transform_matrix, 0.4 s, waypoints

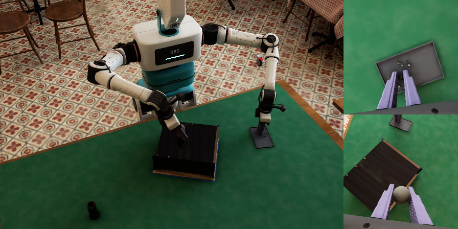R 542 -122 1050, -1 41 -91, 100 1 0, 33. L 464 365 779, 0 0 -100, 89 -46 0, 15. Base. Camera 1446 -502 2160, -66 24 -71, 36 93 -2
right matrix: -0.008 1.000 -0.006 0.542 0.912 0.010 0.410 -0.122 0.410 -0.002 -0.912 1.050; gripper: 0.033
left matrix: 0.458 0.889 0.001 0.464 0.889 -0.458 0.001 0.365 0.001 0.000 -1.000 0.779; gripper: 0.015
base: 0.000 0.000 0.000

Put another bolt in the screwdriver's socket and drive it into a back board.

right matrix: -0.008 1.000 -0.005 0.542 0.912 0.010 0.410 -0.122 0.410 -0.002 -0.912 1.045; gripper: 0.001
left matrix: 0.457 0.889 0.002 0.465 0.889 -0.457 0.001 0.365 0.002 0.001 -1.000 0.775
